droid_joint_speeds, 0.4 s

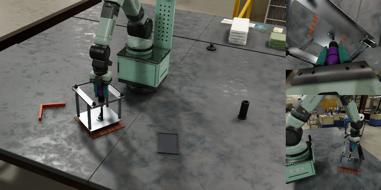R joints 1 35 1 110 -1 34 -11, 455 -29 187, 0 0 -100, -21 98 0, 33. Camera 1627 648 1026, -79 -31 -53, -39 92 4

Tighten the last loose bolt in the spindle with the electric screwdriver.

[0.00, -0.15, 0.00, -0.01, 0.00, 0.16, 0.00, 1.00]
